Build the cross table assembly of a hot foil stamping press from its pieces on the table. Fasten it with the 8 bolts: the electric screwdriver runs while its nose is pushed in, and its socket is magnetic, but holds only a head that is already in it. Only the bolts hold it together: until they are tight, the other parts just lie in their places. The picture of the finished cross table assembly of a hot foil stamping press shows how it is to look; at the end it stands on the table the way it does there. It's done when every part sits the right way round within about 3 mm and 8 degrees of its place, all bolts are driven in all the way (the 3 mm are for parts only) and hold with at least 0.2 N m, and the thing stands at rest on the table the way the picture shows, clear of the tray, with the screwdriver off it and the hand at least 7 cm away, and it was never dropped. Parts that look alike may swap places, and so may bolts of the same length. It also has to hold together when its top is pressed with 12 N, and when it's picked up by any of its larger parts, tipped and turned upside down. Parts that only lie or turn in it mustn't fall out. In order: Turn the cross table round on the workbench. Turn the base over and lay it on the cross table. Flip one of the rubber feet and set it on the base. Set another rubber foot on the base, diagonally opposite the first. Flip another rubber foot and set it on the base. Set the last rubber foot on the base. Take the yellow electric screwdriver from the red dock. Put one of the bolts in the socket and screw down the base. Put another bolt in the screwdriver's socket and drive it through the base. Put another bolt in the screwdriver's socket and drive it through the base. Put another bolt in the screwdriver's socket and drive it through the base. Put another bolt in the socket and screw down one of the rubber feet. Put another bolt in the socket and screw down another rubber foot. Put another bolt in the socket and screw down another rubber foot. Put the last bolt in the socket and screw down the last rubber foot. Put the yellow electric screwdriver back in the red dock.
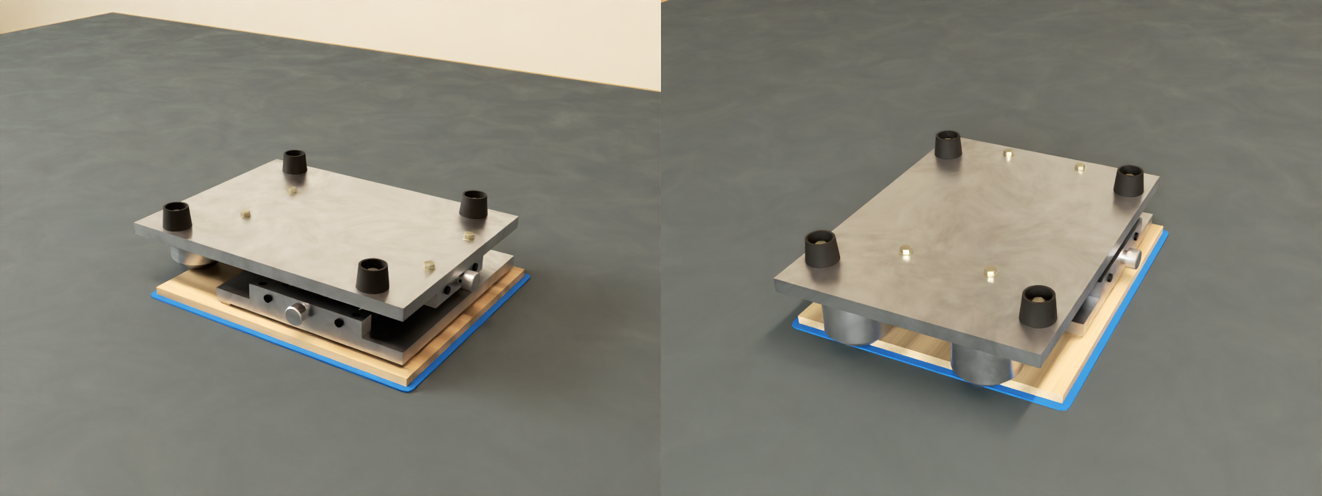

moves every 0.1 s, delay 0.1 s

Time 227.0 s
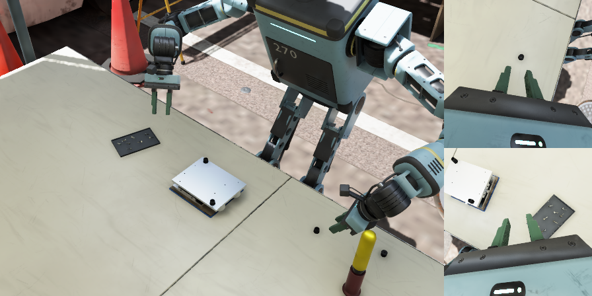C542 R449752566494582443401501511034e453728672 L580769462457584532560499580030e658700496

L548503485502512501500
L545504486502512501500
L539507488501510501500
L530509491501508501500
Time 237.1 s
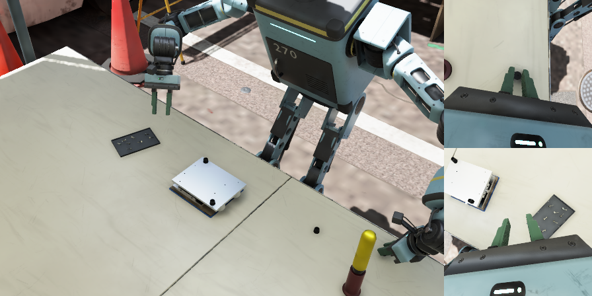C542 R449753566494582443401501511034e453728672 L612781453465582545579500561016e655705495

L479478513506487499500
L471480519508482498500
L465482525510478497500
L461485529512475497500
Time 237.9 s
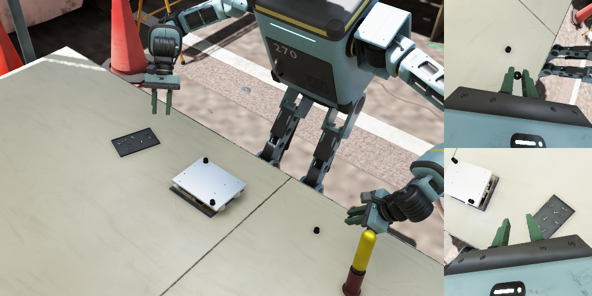C542 R449752566495582443401502512028e453729672 L583766471445573541530471591017e666698500

R514499489492512486500 L457486528517476498500
R519498484490516480500 L457486528518476498500
R524496480489519474500 L458487529519477498500e495499496
R528495478488520471500 L458488529519478499500
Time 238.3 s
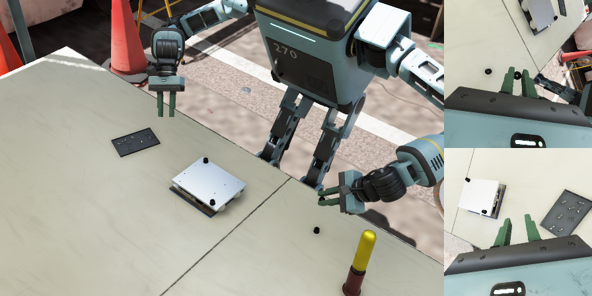C542 R454752561500576435406523527028e456733671 L567760482435566537500451587016e665698500

R530495477488520469500 L457487530520478499500
R529494478489519467500 L457487530521478499500
R529495478491517466500 L457488528521479500500
R529496479492515466500 L458489527521481500500
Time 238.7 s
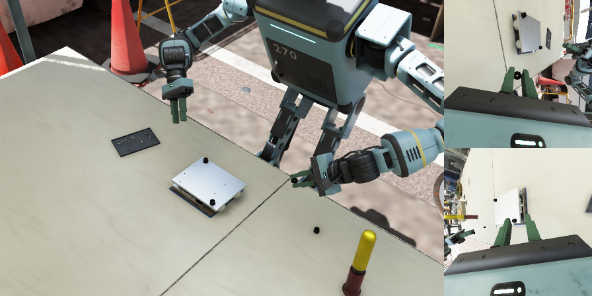C542 R467750552511562422438565543028e464746666 L548755495424556532474428565016e661699497

R528497480493513467500 L460490526522482500500
R525497482494511469500 L463491524520484500500
R517497487496507478500 L474493518515489501500
R510498492497504486500 L484496511510493501500
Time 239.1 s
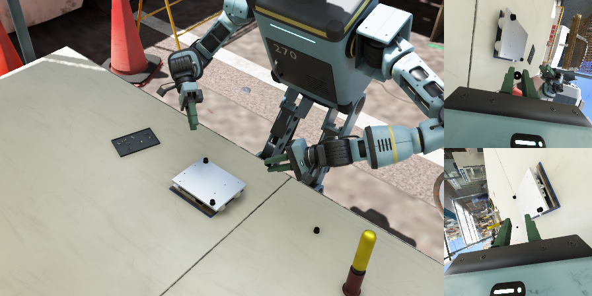C542 R479748544521545413486589543028e476758660 L531751506416547527462413531016e650701492

R508498494498503490500 L488498508507494500500
R508497494499502490500 L488498508507495500500
R508497494499502490500 L487497509507495500500
R508498494499502490500 L487498511507496500500
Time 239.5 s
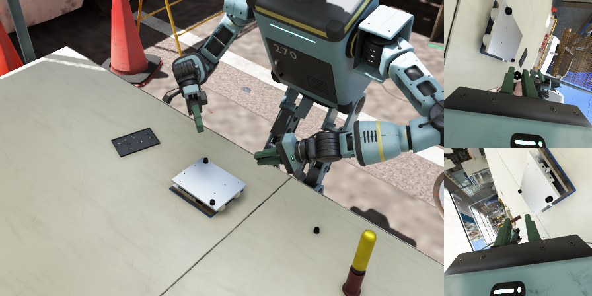C542 R482747541525539411505591541028e482761657 L524749510413542525461409516016e644698489

R509499493498503489500 L484496511509495501500
R514499489498503486500 L474496516516490501500
R518499485498503485500 L466496521520487501500
R518500485499502489500 L464498522520487501500e456505498
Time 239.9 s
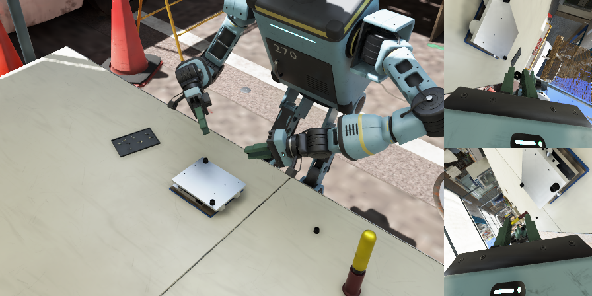C542 R487746537527532409523589539028e487764654 L516748516410536523462408497016e628685485

R515500487500501495500 L468499520519489501500
R511499490 L478499515514492501500
R506500494 L487498509508495501500
R503500498 L494498505504498501500
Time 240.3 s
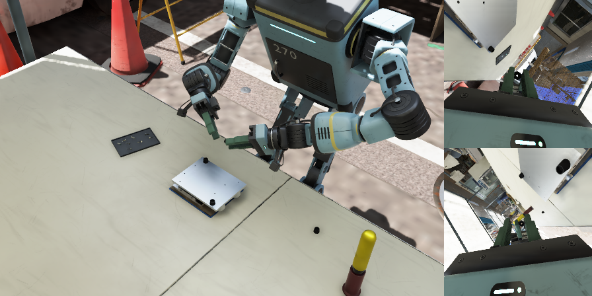C542 R494746532529529409533587537028e493767648 L503747524406530517466412467016e612688485

hold
hold
hold
hold
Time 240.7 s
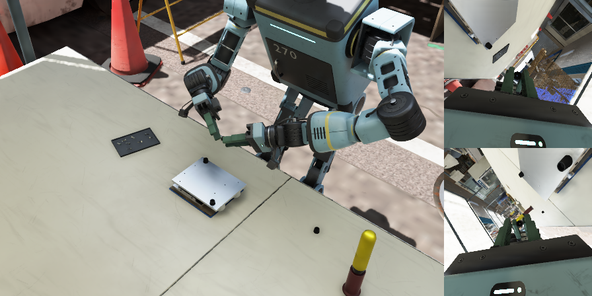C542 R494746531529529409533587537028e493767648 L501747525405528516468413463016e611689485

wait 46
R501500499
R503500497
R505500495
R507500493
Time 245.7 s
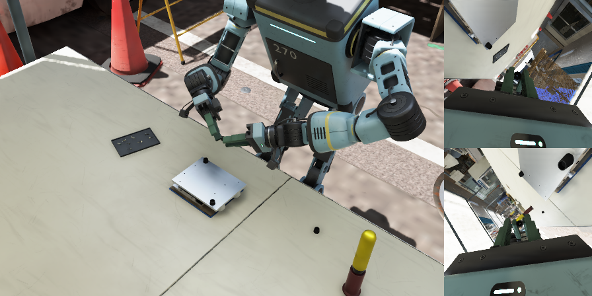C542 R495746530529529409533587537028e494767647 L501747525406528516467413463016e611689485

R507501493
R506500494
R504500497
R502500498
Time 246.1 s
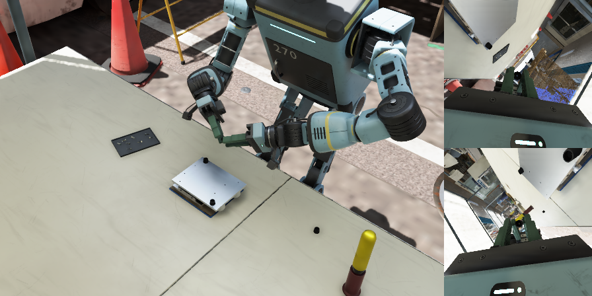C542 R498746528529529409533587537028e495768644 L501747525405528516467413463016e611689485

R502501499
hold
hold
R500500500500500500482
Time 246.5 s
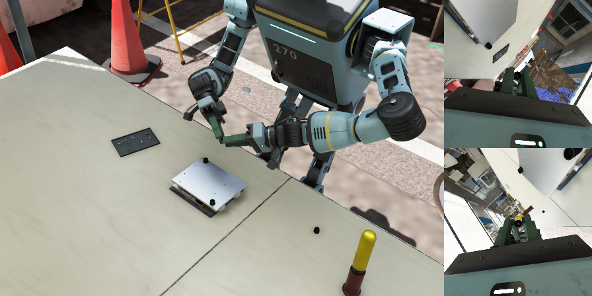C542 R499746527529529409533587537028e496768644 L501747525406528516467413463016e611689485

hold
hold
R500500500
hold
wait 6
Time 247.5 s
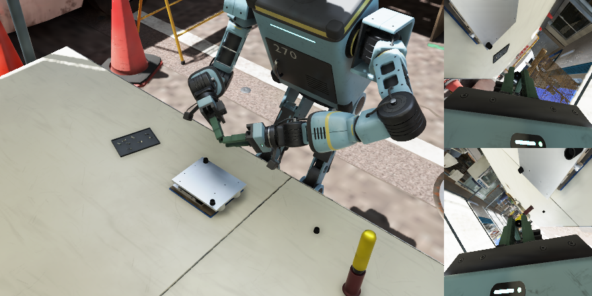C542 R498746527529529409533587537015e496768644 L501747525406529516467413463016e611689485

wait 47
L500500499500500500514
L500500499500500500512
hold
hold
hold
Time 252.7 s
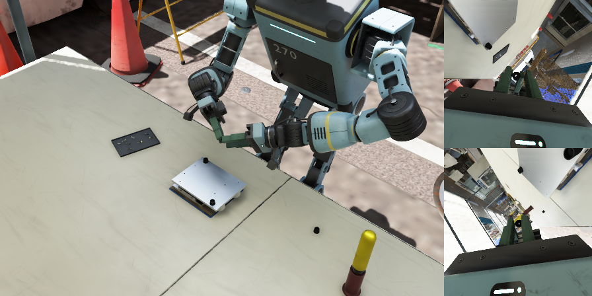C542 R499746527529529409533587538015e496768644 L501747525406529516467413463028e611689485

R497500501500500501500 L502500498
R494501502500499503500 L505500495
R490503500500498509500 L510501490498501500500
R486506497501496517500e478489500 L514503485494503500505
R483509492503493526500 L519506477486506499500
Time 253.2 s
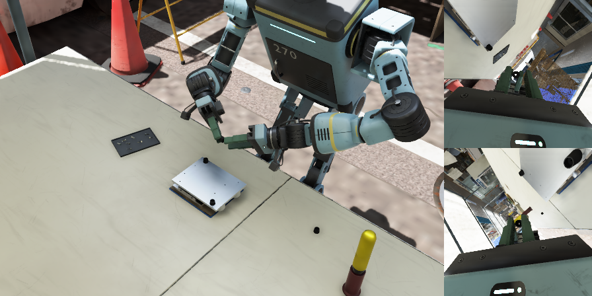C542 R496747528528530409527589538015e493767644 L503747523406529516467413464028e615690485

R481512489504491533500 L523509471480510498497
R482512489504491531500 L523510472478511497500
R485509491504491525500 L520509476479511498500
R486507493504491523500 L517509478480511498500
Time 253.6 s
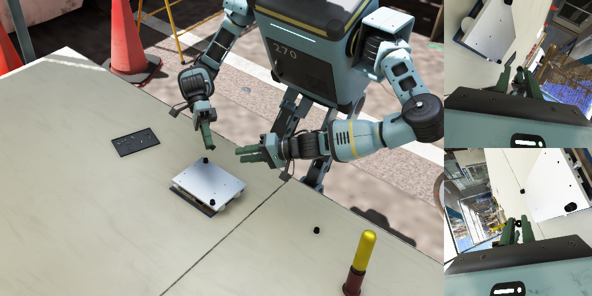C542 R489751523523545414483589542015e481760640 L513750512409536520462408492031e627691485

R486508492504491523500 L519512476479511497500
R486509491505489524500 L522512476477513498500
R485510491506487526500 L525513475476516498500
R482511490507484528500 L527515474474519498500
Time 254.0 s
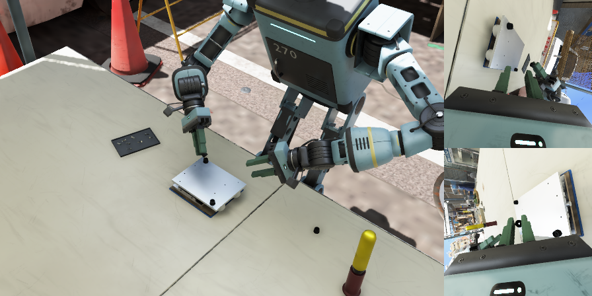C542 R483755520517557420448574542015e472753635 L521755502414546522460413529031e641701489

R479512488508481531500 L530517472471523499500
R478512487510479532500 L533519472470525499500
R478512487511477532500 L535521473470527499500
R480512489510478527500 L536520474471528499500
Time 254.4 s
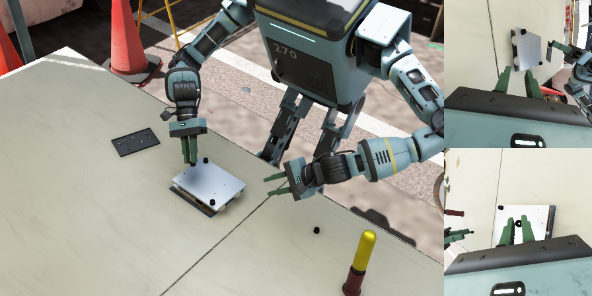C542 R475760514508572431412538528015e464742627 L534762490424559526474435572031e648705492

R482514491509482522500 L538518476472530499500e508496503
R487515494506488515500 L539517477474531499500
R493515497504493508500 L541518478475531500500
R498514499502497503500 L539521482478530500500
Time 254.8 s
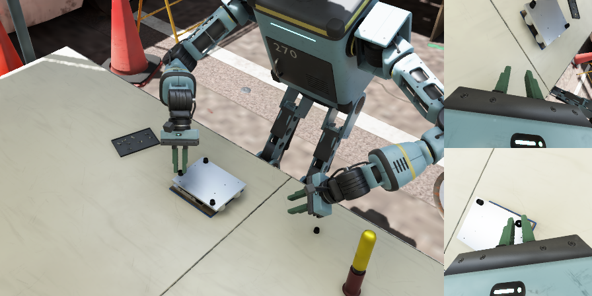C542 R467766510500581441400504505015e462734619 L550769480437572529511471595031e652704494

R500508499500499501500 L533518485481528500500
L524515490486521499500
R500502500 L516509494491514500500
L509505497495508500500
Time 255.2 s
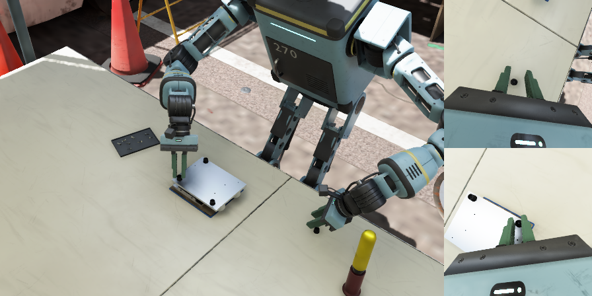C542 R467770510499582443400500502015e462734618 L565777474449581531548497588031e655705495

hold
hold
hold
hold
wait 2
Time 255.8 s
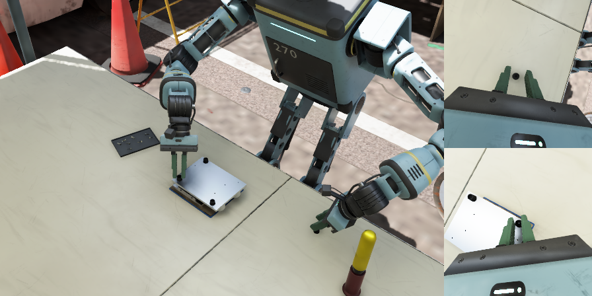C542 R467770510499582443400501502015e462734618 L567778473452582530554500584031e655705495

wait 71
L500502500
R500502500 L500505500
R500503500 L500510500
R500504500 L500513500
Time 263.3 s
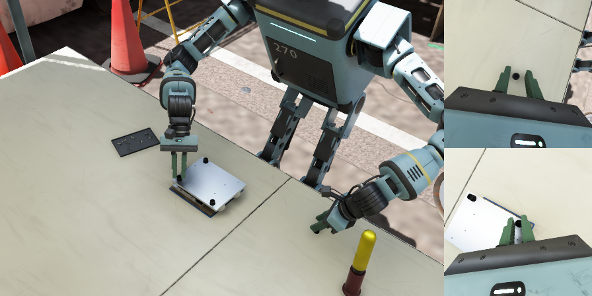C542 R467771510499582443400501502015e463734618 L567780473452582530554500584031e655705495

R500504499 L500513500
R500504499 L501509500
R500503500 L500505501500500500480
R500502501 L500502500
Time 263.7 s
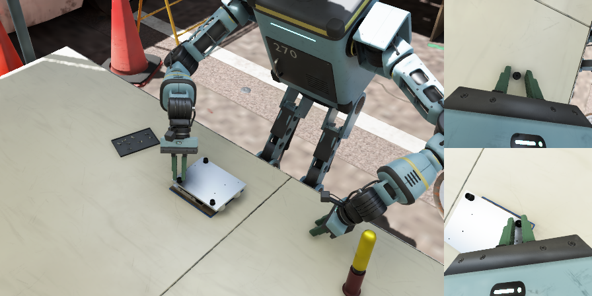C542 R467772510499582443400501502015e463735618 L567785473452582531554500584031e653708495

R500502501
L500500500
hold
hold
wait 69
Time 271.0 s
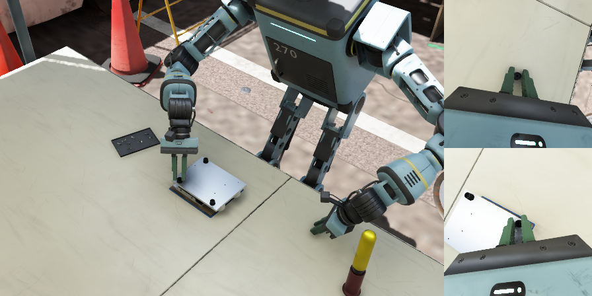C542 R467773510499582442400501502015e463735618 L567785473452582530554500584016e653708495

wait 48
R500501500501500500514
R500501500501500500512
R500500500500500500500
hold
R500500500
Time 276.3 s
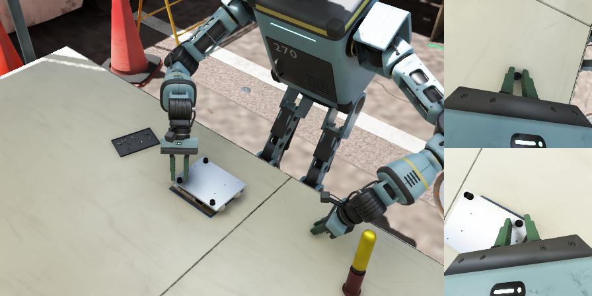C542 R467773510499582443400501502027e463735618 L567785473452582531554500584016e653708495

R501498500 L500497500
R501495500 L500493500
R499489501 L499487502
R498485503501501499484 L496482504
